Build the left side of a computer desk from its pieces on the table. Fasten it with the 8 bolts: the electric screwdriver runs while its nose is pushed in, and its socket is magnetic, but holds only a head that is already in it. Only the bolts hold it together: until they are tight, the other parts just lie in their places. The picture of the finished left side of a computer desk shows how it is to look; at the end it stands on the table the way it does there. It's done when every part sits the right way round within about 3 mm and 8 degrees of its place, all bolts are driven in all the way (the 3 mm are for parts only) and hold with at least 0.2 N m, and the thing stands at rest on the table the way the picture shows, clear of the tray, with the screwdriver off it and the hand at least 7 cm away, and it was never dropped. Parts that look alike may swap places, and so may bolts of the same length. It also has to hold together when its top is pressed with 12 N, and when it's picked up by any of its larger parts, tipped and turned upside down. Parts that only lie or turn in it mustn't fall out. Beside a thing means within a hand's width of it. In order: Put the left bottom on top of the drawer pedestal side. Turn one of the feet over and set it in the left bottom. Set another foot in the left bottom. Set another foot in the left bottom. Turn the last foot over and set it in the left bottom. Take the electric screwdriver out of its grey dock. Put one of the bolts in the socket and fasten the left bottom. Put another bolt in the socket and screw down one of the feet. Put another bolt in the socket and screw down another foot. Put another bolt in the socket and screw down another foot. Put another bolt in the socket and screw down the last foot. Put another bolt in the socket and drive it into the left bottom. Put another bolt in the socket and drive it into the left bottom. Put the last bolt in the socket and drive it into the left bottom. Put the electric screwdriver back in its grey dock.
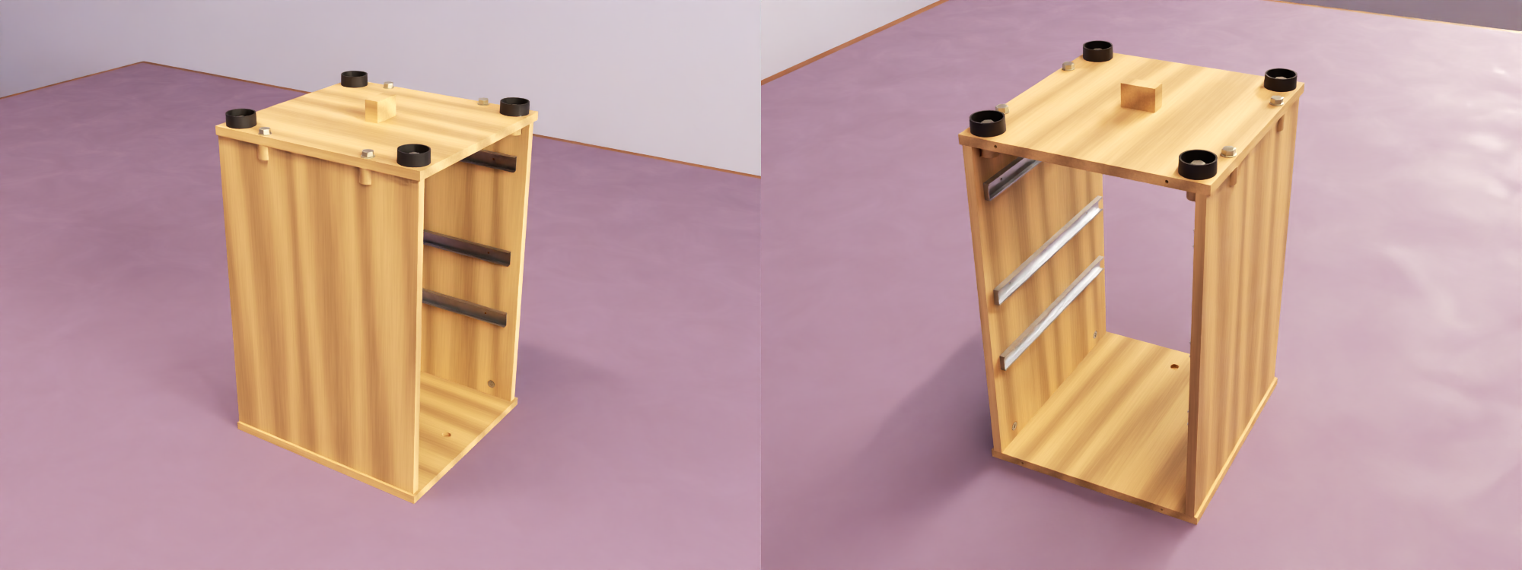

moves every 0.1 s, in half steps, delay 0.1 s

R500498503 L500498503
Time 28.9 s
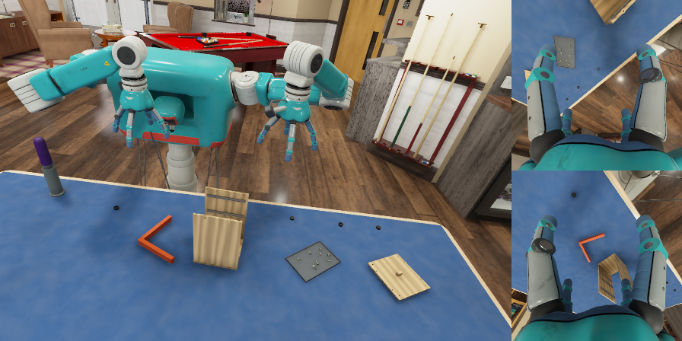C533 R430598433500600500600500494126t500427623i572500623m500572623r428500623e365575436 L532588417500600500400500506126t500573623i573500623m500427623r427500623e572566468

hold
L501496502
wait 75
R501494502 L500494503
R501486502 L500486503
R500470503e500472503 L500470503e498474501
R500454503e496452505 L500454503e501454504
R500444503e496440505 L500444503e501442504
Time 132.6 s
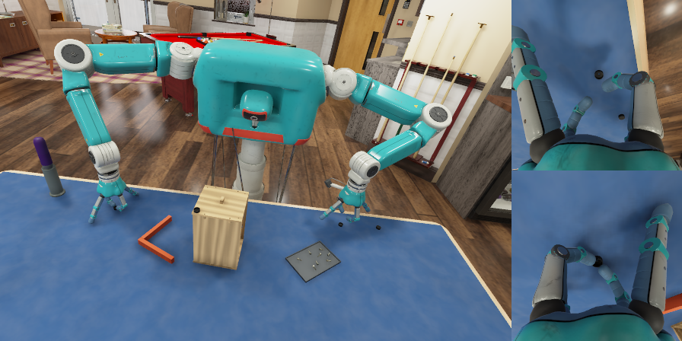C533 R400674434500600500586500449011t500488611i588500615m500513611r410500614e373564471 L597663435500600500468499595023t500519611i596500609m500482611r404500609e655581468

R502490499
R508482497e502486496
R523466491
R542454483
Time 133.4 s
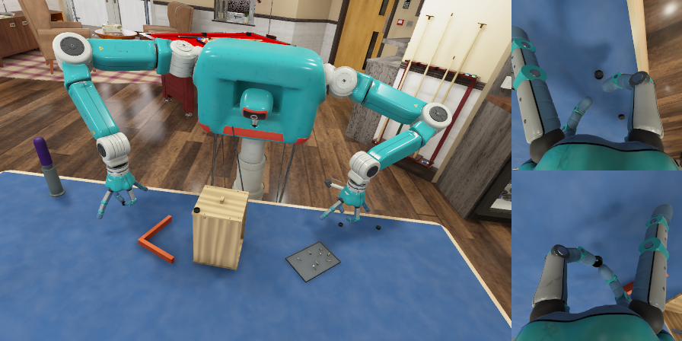C533 R412662428500600500586500449011t500488611i588500615m500513611r412500615e376558467 L597663435500600500468499595023t500519611i596500609m500482611r404500609e655581468

R581442462e537478449
R581440462
R583440461
R583442461
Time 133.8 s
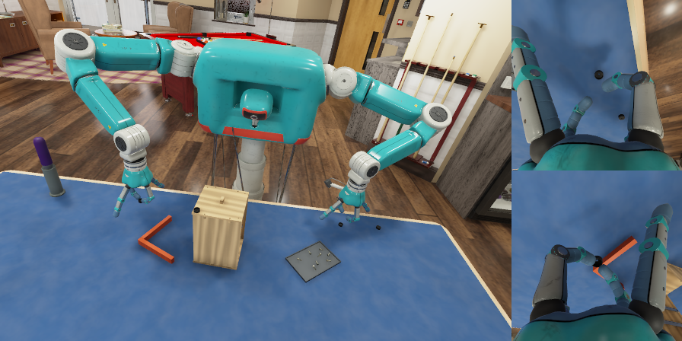C533 R432648419500600500586500449011t500488611i588500615m500513611r412500615e386553454 L597663435500600500468499595023t500519611i596500609m500482611r404500609e655581468

R580440461
R578438462
R581440462
R583440461e563476458
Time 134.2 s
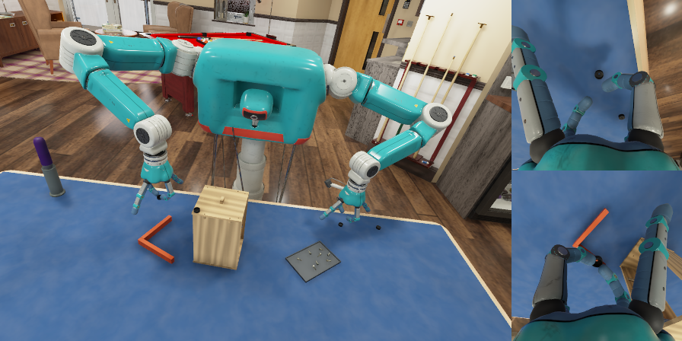C533 R450636410500600500586500449011t500488611i588500615m500513611r412500615e397550444 L597663435500600500468500595023t500519611i596500609m500482611r404500609e655581468

R581440462
R581442462
R581450462
R584462463
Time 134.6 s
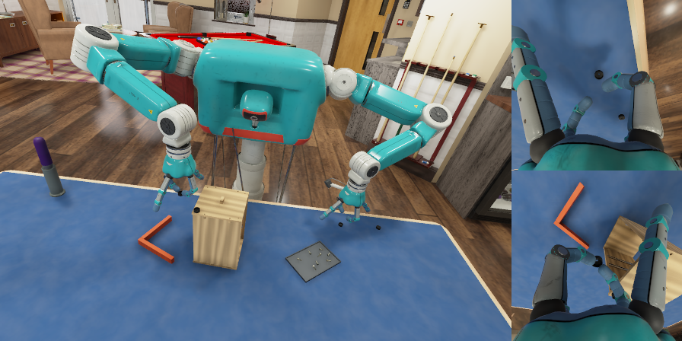C533 R468624402500600500586500449011t500488611i588500615m500513611r412500615e411546436 L597663435500600500468499595023t500519611i596500609m500482611r404500609e655581468

R590476458e588500465
R593488454
R594494453
R592498457
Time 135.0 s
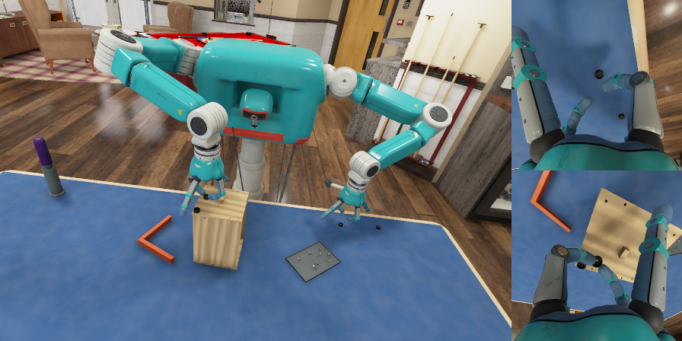C533 R487620392500600500586500449011t500488611i588500615m500513611r412500615e431548429 L597663435500600500468500595023t500519611i596500609m500482611r404500609e655581468

R579502463
R561506472
R536508485
R517508493
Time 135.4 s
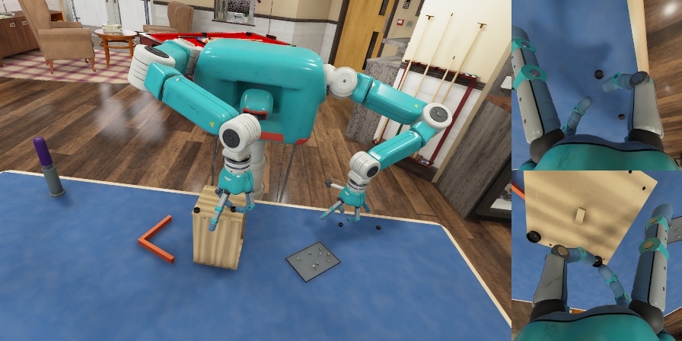C533 R503622385500600500586500449011t500488611i588500615m500513611r412500615e447553427 L597663435500600500468499595023t500519611i596500609m500482611r404500609e655581468

hold
hold
hold
hold
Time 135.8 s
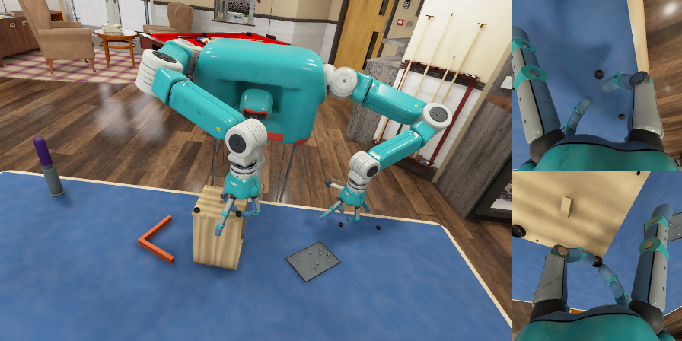C533 R504623384500600500586500449011t500488611i588500615m500513611r412500615e448554427 L597663435500600500468499595023t500519611i596500609m500482611r404500609e655581468

hold
R501496502500498500500
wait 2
R498498501
hold
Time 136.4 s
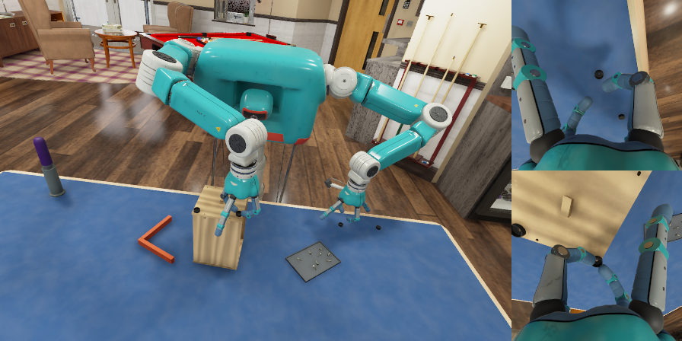C533 R504623384500600500587500450011t500488611i588500615m500513611r412500615e448554427 L597663435500600500468499595023t500519611i596500609m500482611r404500609e655581468

hold
hold
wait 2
Rt500502498
hold
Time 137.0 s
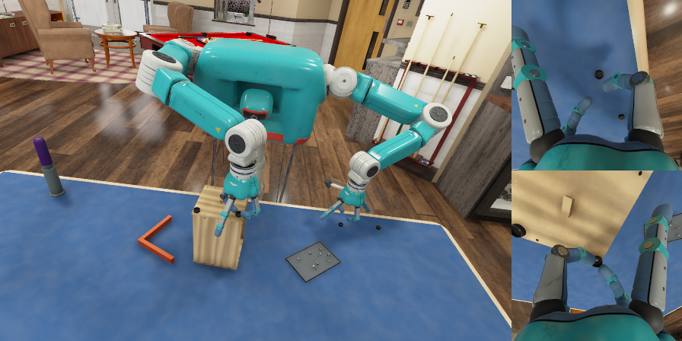C533 R504623384500600500587500450011t500488611i588500615m500513611r412500615e448554427 L597663435500600500468499595023t500519611i596500609m500482611r404500609e655581468

hold
Rm500497499
hold
hold
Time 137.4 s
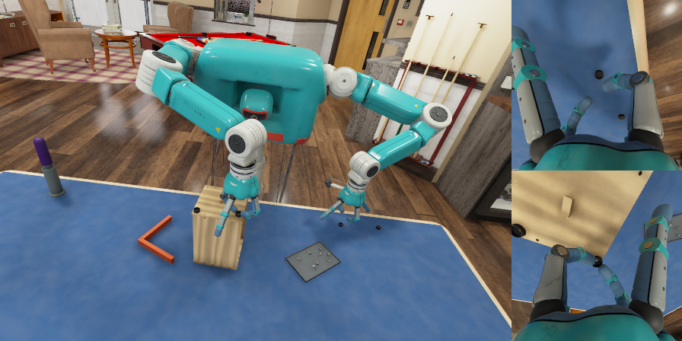C533 R504623384500600500587500450011t500489611i588500615m500513611r412500615e448554427 L597663435500600500468499595023t500519611i596500609m500482611r404500609e655581468

Rm500497498
R501500502
R501504502t500501499
R500508500e507500500
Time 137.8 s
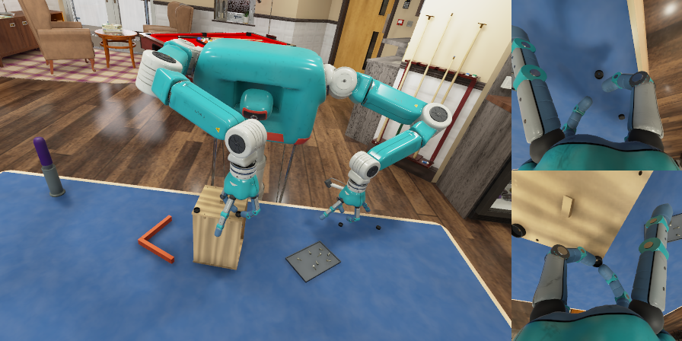C533 R504623384500600500587500450011t500489611i588500615m500513612r412500615e448554427 L597663435500600500468499595023t500519611i596500609m500482611r404500609e655581468

R500508500
hold
R501498502
hold
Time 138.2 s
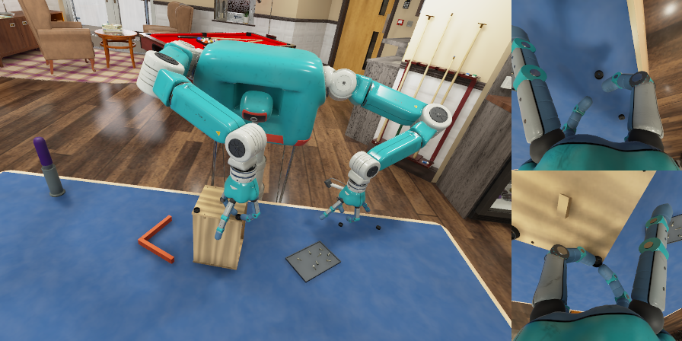C533 R504625384500600500587500450011t500488611i588500615m500513611r412500615e449555427 L597663435499600500468499595023t500519611i596500609m500482611r404500609e656581468

hold
hold
hold
hold
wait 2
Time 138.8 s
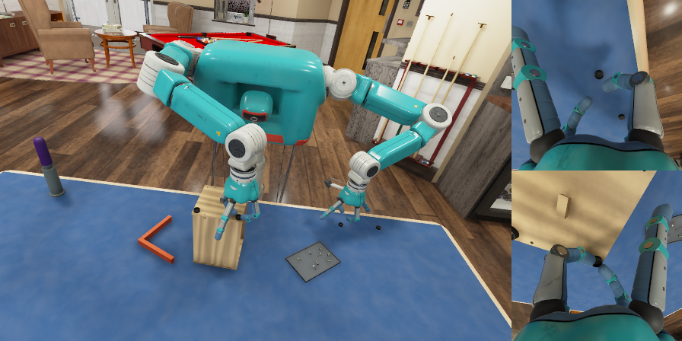C533 R504625384500600500587500450011t500488611i588500615m500513611r412500615e449555427 L597663435500600500468499595023t500519611i596500609m500482611r404500609e656581468

hold
hold
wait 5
Rt500501500i502500499m500499499
Rt500499500i501500500m500501500
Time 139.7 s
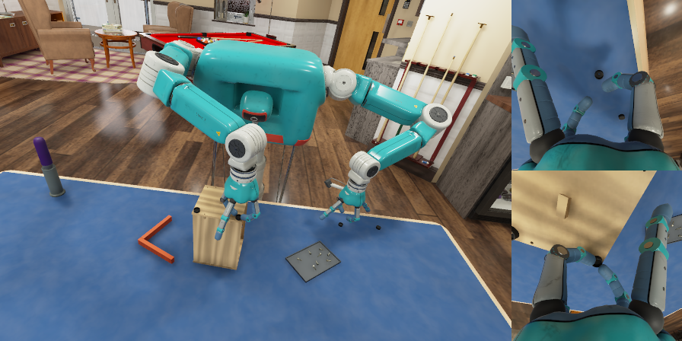C533 R504625384500600500587500450011t500488611i588500615m500513611r412500615e449555427 L597663435500600500468499595023t500519611i596500609m500482611r404500609e656581468

Rt500498500m500502500
Rt500497500m500503500
Ri504500497r496500497
Rr494500496
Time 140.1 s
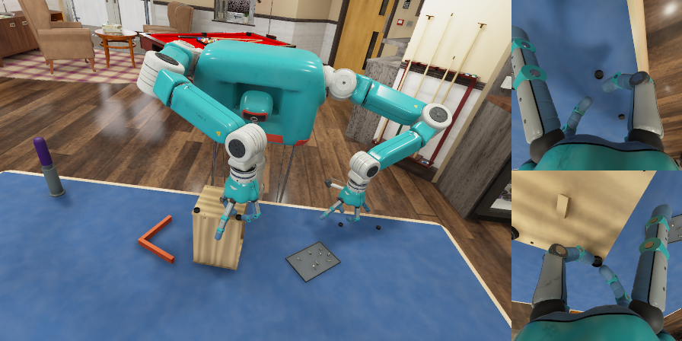C533 R504625384500600500587500450015t500486611i587500616m500514611r412500615e449555427 L597663435500600500468499595023t500519611i596500609m500482611r404500609e656581468

Ri504500497r494500495
Ri504500497r495500496
Ri504500497
hold
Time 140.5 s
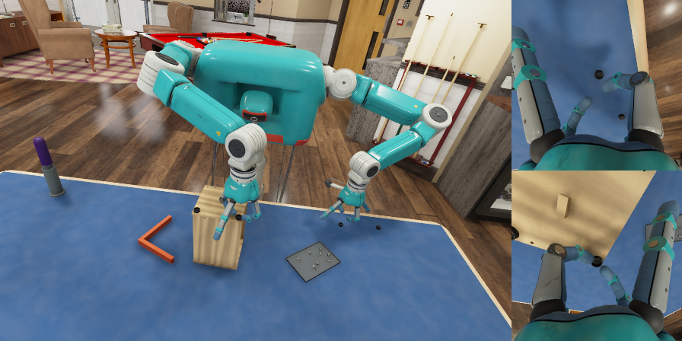C533 R504625384500600500587500450017t500485611i592500612m500515611r406500610e449555427 L597663435500600500468499595023t500519611i596500609m500482611r404500609e656581468

Ri503500497r499500499
hold
Ri502500498
hold
hold
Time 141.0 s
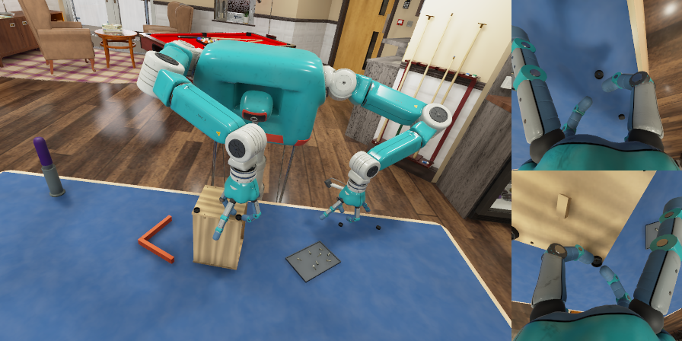C533 R504625384500600500587500450017t500485611i596500609m500515611r404500609e449555427 L597663435500600500468499595023t500519611i596500609m500482611r404500609e656581468

hold
hold
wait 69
R498494501 L501498502500498500500
R498490501 L501496502500488500500
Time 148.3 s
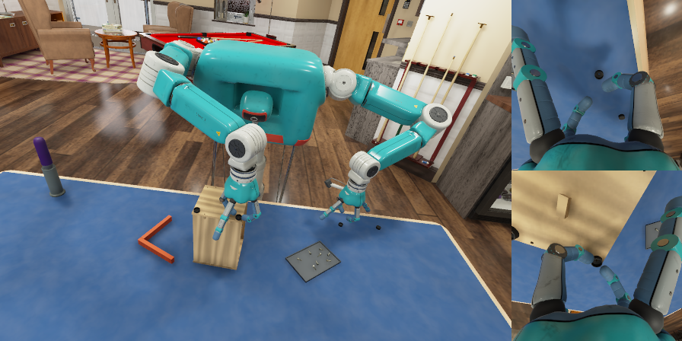C533 R504625384500600500587500450017t500485611i596500609m500515611r404500609e449555427 L597663435500600500468499595023t500519611i596500609m500482611r404500609e656581468

R498484501 L500494500500474500500
R491470504 L498494501500454500500
R477456509 L500494503500436500500
R456446514 L500492503500424500500
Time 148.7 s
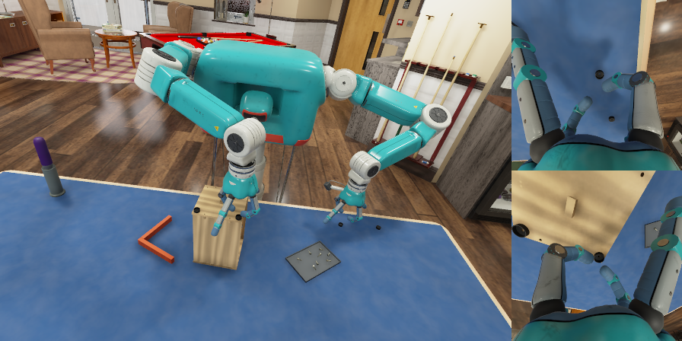C533 R501620384500600500587500450017t500485611i596500609m500515611r404500609e445551428 L598662435500600501439499579023t500519611i596500609m500482611r404500609e656582469

R435444519 L498490501500418500500
R417456525 L498490504500416500500
R405470528e407466521 L500490503499414498500
R399484530 L500492503499416498500
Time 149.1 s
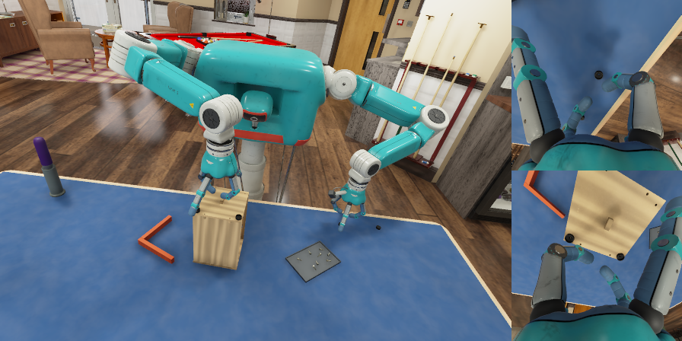C533 R487612388500600499587500450017t500485611i596500609m500515611r404500609e432545430 L597661435499600500407499536023t500519611i596500609m500482611r404500609e656584471

R397490531 L500494500500420500500
R397494531 L500500503500430500500
R398490528e416486545 L500504503500446500500
R399490530 L501508502500468500500
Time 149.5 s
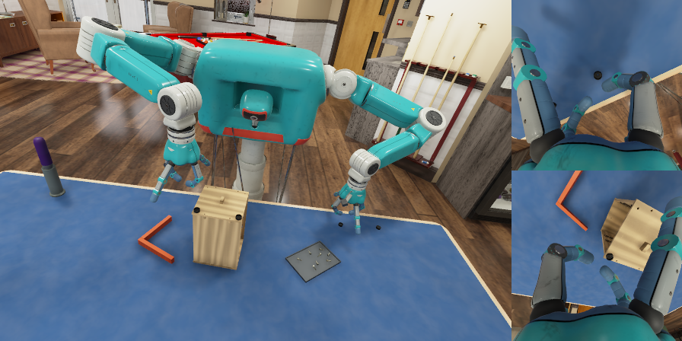C533 R462610395500600499587500450017t500485611i596500609m500515611r404500609e407540440 L597661435500600500403500477023t500519611i596500609m500482611r404500609e656587473

R398490533 L501508502500486500500
R397492531
R399490530
R403488529e443492562
